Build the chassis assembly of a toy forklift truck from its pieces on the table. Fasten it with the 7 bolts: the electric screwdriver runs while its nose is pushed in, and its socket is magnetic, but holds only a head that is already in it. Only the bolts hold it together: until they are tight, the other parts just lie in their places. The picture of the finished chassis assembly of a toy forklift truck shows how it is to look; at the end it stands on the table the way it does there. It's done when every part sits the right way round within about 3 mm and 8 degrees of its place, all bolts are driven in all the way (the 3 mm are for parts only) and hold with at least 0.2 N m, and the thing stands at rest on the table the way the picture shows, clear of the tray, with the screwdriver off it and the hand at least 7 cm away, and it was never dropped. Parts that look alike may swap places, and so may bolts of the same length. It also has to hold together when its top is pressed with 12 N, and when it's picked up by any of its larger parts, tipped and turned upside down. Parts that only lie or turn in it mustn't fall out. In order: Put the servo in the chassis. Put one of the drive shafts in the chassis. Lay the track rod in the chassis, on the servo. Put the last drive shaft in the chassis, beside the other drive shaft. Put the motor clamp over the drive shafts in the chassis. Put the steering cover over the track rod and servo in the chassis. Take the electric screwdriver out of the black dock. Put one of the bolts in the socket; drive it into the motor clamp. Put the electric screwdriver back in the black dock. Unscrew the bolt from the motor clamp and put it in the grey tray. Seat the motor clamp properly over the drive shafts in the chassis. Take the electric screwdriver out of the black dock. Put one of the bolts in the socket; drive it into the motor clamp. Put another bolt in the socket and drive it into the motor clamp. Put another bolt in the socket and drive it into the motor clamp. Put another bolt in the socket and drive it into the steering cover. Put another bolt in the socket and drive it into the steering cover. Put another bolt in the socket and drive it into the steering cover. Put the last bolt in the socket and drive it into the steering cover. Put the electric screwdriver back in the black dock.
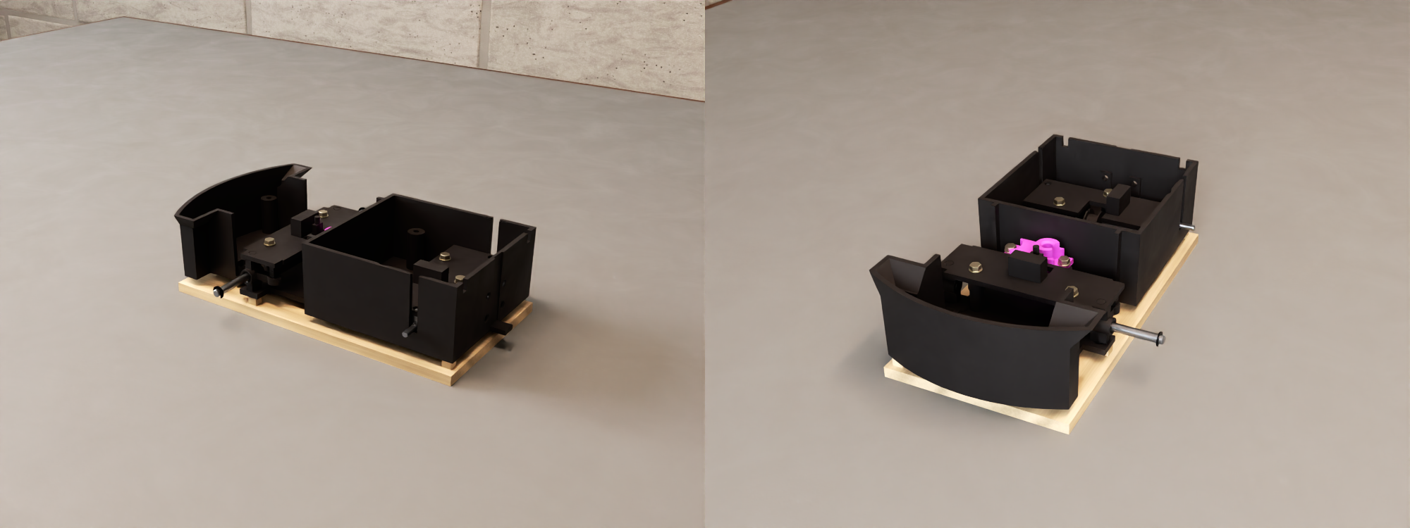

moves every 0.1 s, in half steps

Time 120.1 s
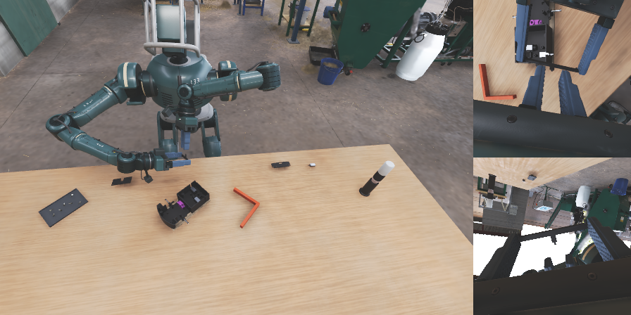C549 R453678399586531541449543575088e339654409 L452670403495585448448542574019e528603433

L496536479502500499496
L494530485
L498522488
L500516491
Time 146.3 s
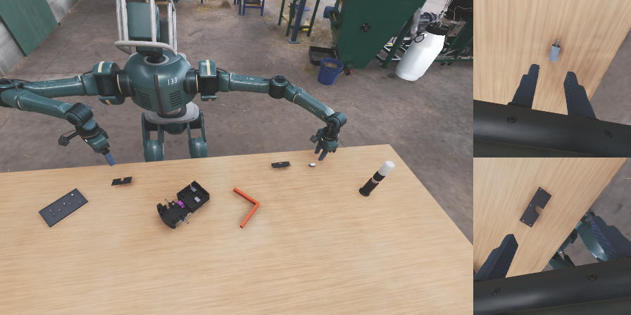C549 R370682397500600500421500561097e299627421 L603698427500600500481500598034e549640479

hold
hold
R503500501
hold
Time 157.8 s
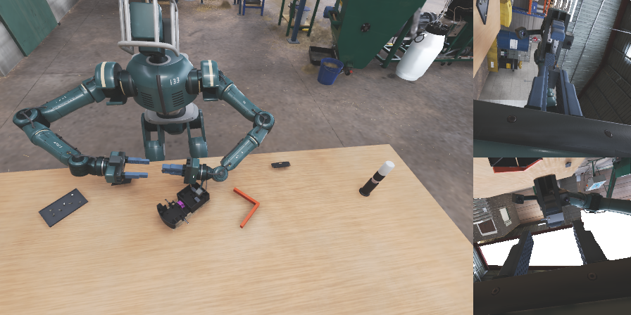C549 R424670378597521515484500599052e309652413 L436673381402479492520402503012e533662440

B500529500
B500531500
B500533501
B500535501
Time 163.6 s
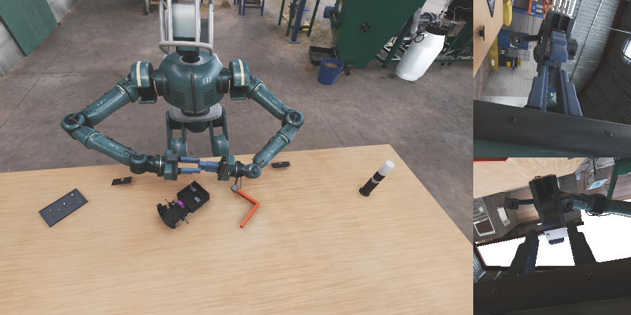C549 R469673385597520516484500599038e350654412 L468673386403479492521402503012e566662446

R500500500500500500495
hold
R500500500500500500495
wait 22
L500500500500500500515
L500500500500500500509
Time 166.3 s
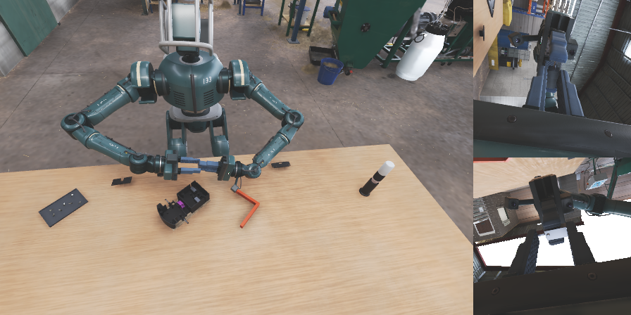C549 R469673385597520516484500599037e350654412 L468673386403479492521402503019e566662446

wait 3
R500500500
hold
L514502502
L531506504
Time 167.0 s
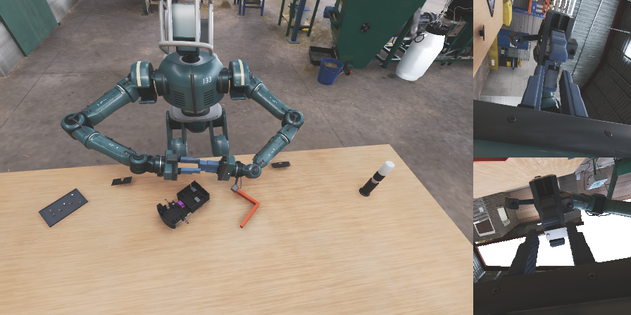C549 R469673385597520516484500599037e350654412 L469673386403479492521402503021e567662447

L550512506501500497500
R500502500498500501500 L561514509501500493500
R503508496494498510500 L555512514502500481500
R505514493486496521500 L542510521501500472500
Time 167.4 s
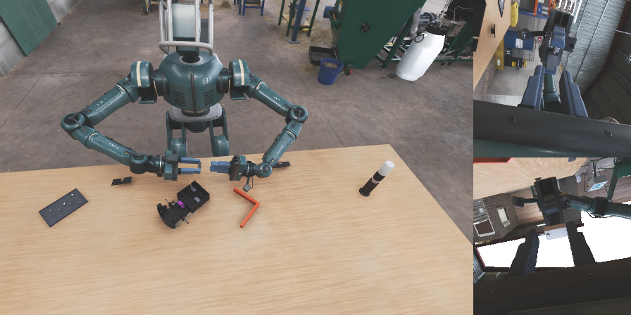C549 R470674385596523516483501599037e351653412 L480676388401486491514401502021e572658453

R505518488482496527500 L533508524503500467500
R504520487480496531500 L526510525504502464500
R504522487480494531500 L524508524503500462500
R503522485480492531500 L525508526503500462500e516442526
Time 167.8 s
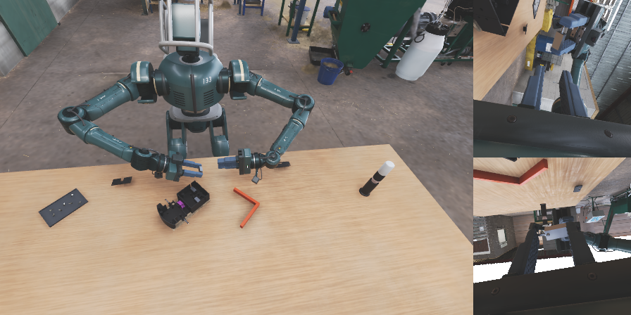C549 R471678382588545515478511597037e356642408 L487677393401512491488401500021e578648459

R503522485481492532500e536446483 L525508527503502462500
R504522487481492532500 L525508526504502464500e509450522
R504524487481490532500 L525508526504500464500
R503516487480490531500 L526502525501500463500
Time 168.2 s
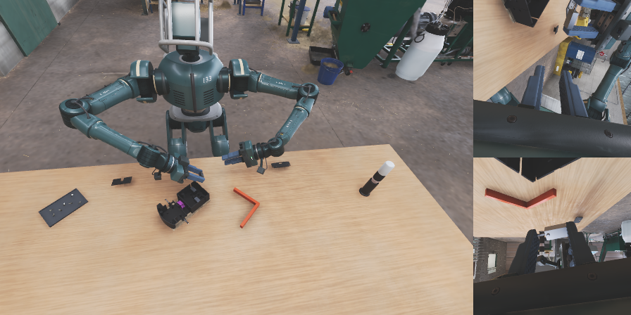C549 R472682380576564513469518594037e364630404 L491679398407535492465406498021e580636465

R502520490483490532500 L527508526503500462500
R503518489485488532500 L528506524504500464500
R503518489485486532500 L528506524504502464500
R503518487485488532500 L531506525504502464500
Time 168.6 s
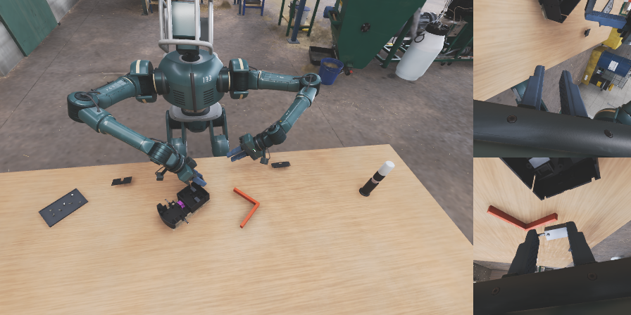C549 R472687377555583509455520587037e376622402 L498680404422562493438422496021e581628469

R500518487485488532500 L529504526504500464500e498474514
R502518486487486531500 L529504526503500462500e497484513
R502516486488484533500 L531504525505500461500
R499516485490484532500 L531504525504500464500e497484504
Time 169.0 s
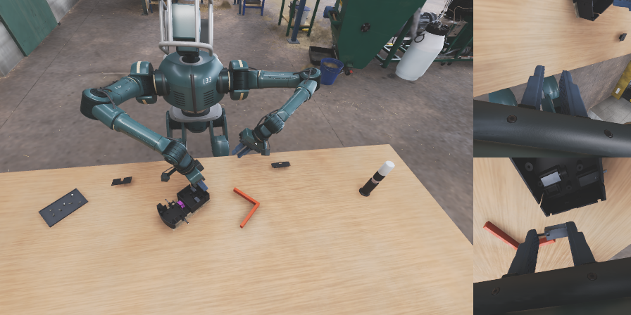C549 R472691374532594506442515580037e389618401 L505681410442581495419442494021e580624472

R499516485490484532500 L532504526504500464500
R500518487490486532500 L532504526504500464500
R501522488491486531500 L531502525503500462500e494488497
R501524488492486529500 L532502526503500462500
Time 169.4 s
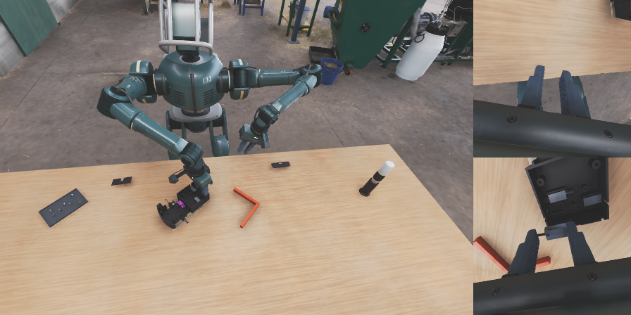C549 R472695371508600501430505572037e403616401 L512681415466594497406466493021e580620473

R501532493497490520500 L532502526503500462500
R501532497497496508500 L532498526504502464500
R500522500 L530498523505500466500
R500508500 L526500520505500470500
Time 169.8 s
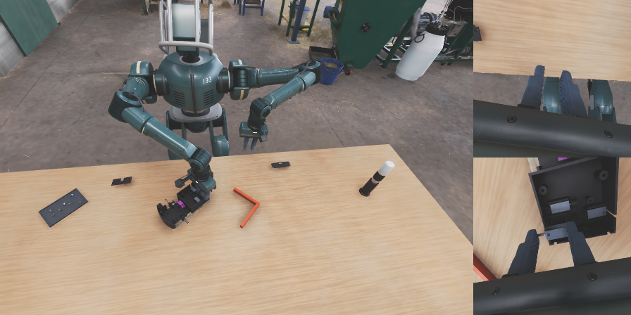C549 R472701370499600499427500568037e409620401 L519681421492600499401492493021e578616471

L515500512502500481500
hold
hold
hold
hold
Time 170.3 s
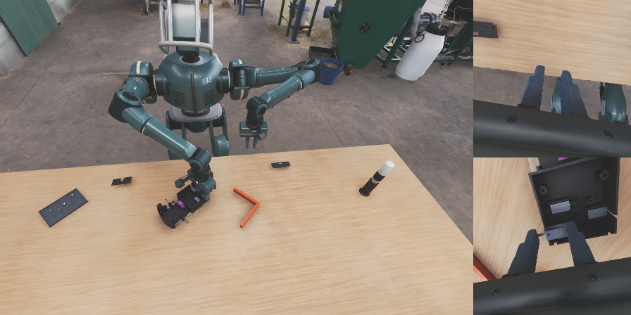C549 R472701370500600499427500568037e409620401 L521681422500600500400500493021e577614470

hold
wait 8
R500502504
R501504506
hold
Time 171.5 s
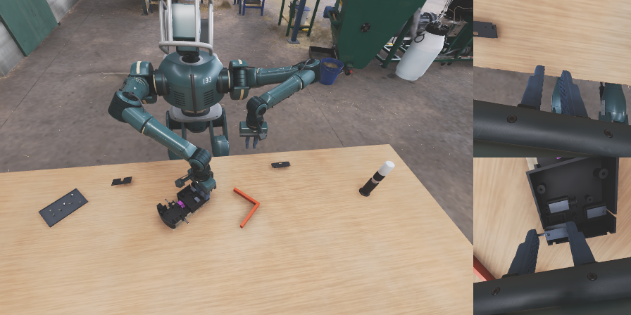C549 R472701371499600499427500569037e409620401 L521681422500600500400500493021e577614470

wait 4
R498502501
R498504501
R498508501
R500508500
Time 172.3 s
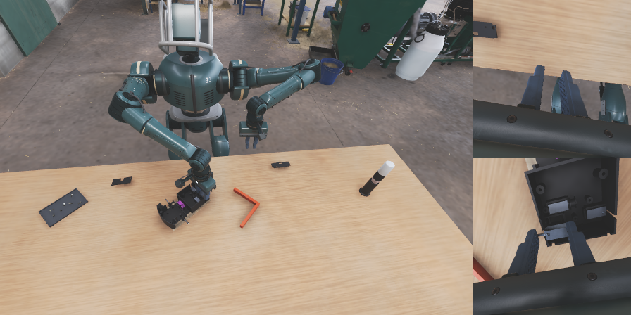C549 R472702371500600499427500568037e409620401 L521681422500600500400500493021e577614470

R500508500
R500510500
R499512503
R498510501
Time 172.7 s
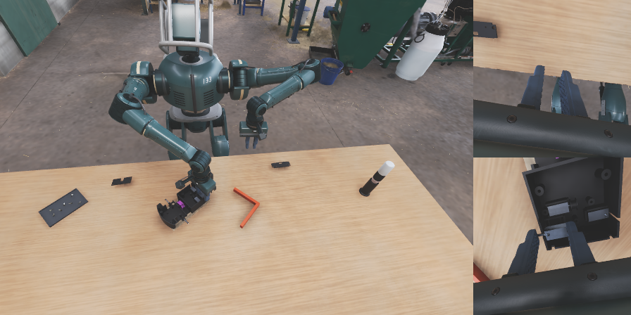C549 R472704371500600499427500568037e409621401 L521681422500600500400500493021e577614470

R500510500
R500510500
R500510500
R500510500
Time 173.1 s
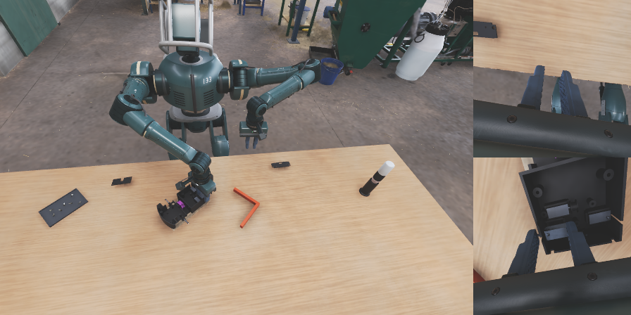C549 R472707371499600499427500569037e409622401 L521681422500600500400500493021e577614470

R502510499
R500510500
R500508500
hold
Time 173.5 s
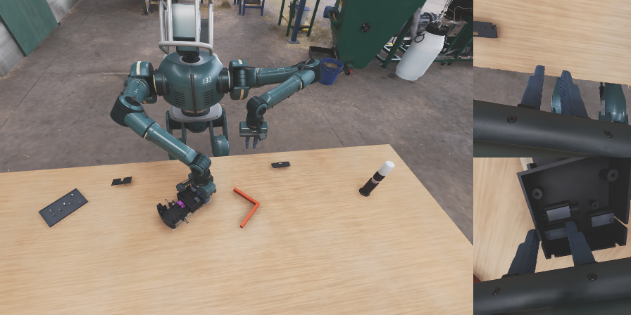C549 R472709371500600499427500568037e410623400 L521681422500600500400500493021e577614470

hold
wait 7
R499500498
R501502497
R501504497
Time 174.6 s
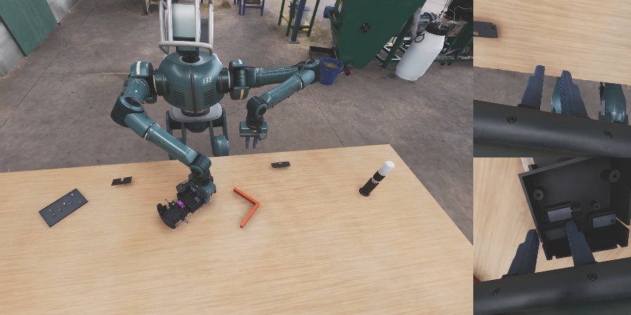C549 R472709371500600499427500568037e410624400 L521681422500600500400500493021e577614470

R502504499
R500504500
R500504500
R500506500
R500510500
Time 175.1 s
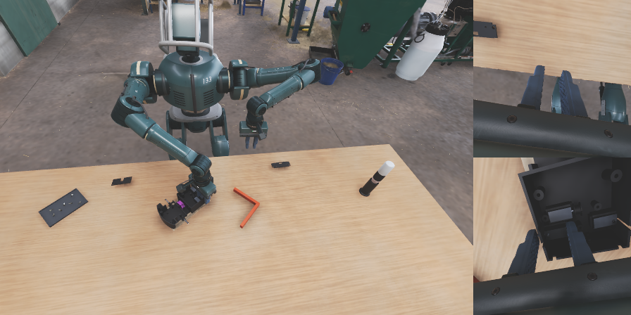C549 R472710370500600499427500569037e410624400 L521681422500600500400500493021e577614470

R500500500
hold
hold
hold
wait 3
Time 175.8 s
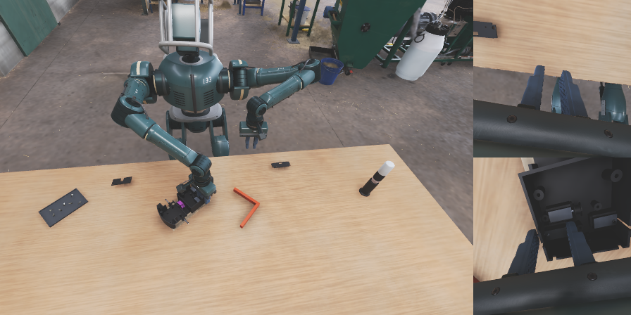C549 R472710371500600499427500568037e410624400 L521681422500600500400500493021e577614470

hold
R503500501
hold
R500502500
R500504500
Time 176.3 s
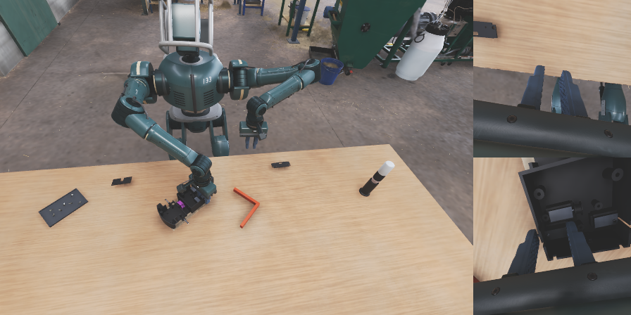C549 R472710371499600499427500568037e410624400 L521681422500600500400500493021e577614470

R498504501
R500504500
R500506500
hold
R500500500
hold
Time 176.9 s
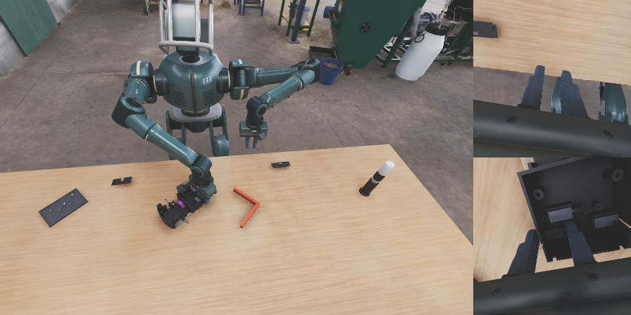C549 R472710371499600499427500568037e410625400 L521681422500600500400500493021e577614470

hold
hold
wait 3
R500500500500500500514
R499500498500500500505
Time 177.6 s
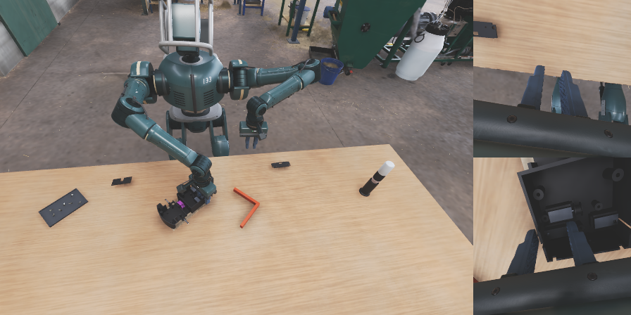C549 R472710371500600499427500568043e410624400 L521681422500600500400500493021e577614470

hold
R498502501
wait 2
R500498500
R500490500
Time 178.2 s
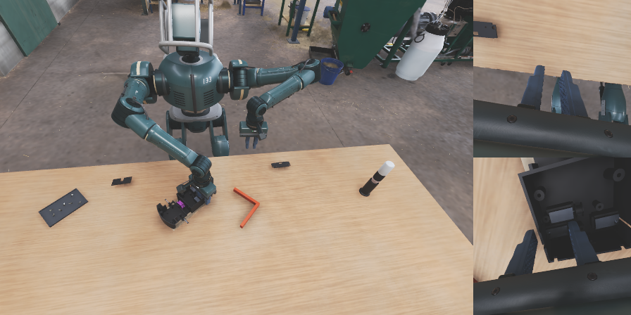C549 R472710371499600499427500568042e410624400 L521681422500600500400500493021e577614470

R500482500
R500470500
R502462499
R502454499
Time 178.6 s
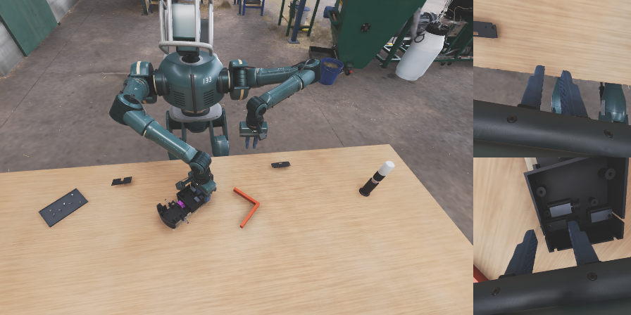C549 R472704370500600499427500568042e409621401 L521681422500600500400500493021e577614470

R503450501
R503458501
R500470500
R499486498
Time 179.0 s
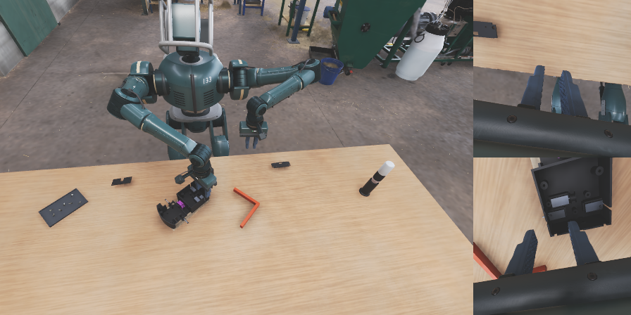C549 R473696370500600499427500568042e408617402 L521681422500600500400500493021e577614470

hold
R500500500
hold
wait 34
R496500502
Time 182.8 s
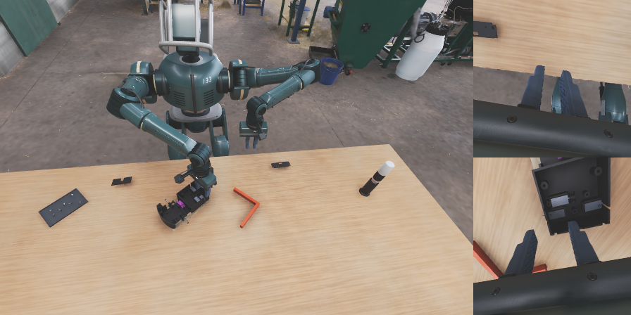C549 R473695370499600499427500568042e408617402 L521681422500600500400500493021e577614470

R482500505500504500500
R463502508500510500505
R442502514500514500500
R426504518502518499500
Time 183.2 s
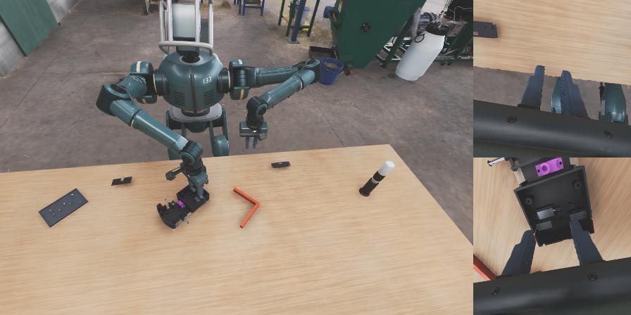C549 R463695373500600499433500574047e401614402 L521681422500600500400500493021e577614470

R411502519502522499500
R406500519500522500500
R404500523500524500500e409488516
R403502525500524500500
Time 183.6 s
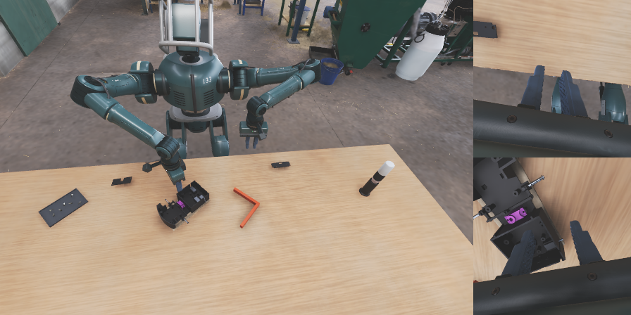C549 R443696378500600499447501585047e382610405 L521681422500600500400500493021e577614470

R405504525500524500505e401512522
R409504525501522502504
R406504524503522501500e401530531
R405502522503524501500e398540537
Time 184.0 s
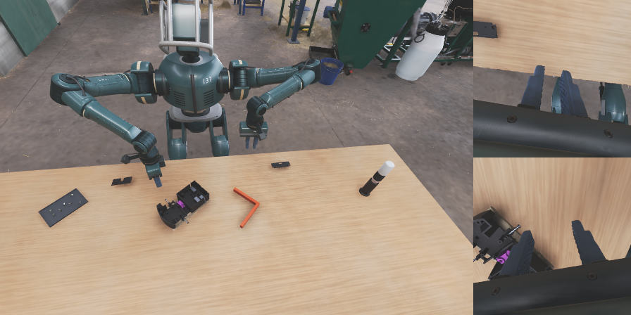C549 R422696383500600500462500593051e361613411 L521681422500600500400500493021e577614470

R403504521500524500500e400544545
R404502523500524500503e407540555
R403502525501524502500e411546564
R406504526501522502500
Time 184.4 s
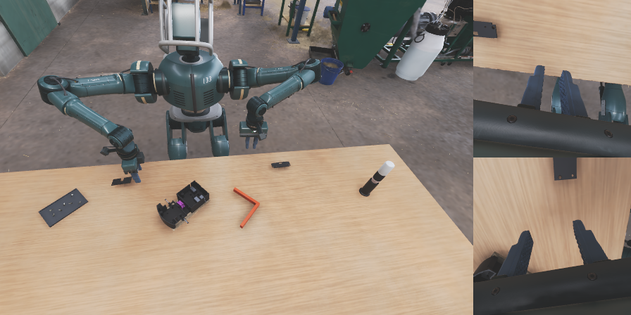C549 R404697387501600499478501597054e340623423 L521681422500600500400500493021e577614470

R415506524501520502500
R429504519501518502500e448542561
R446504512503514501500
R463502508502508499500
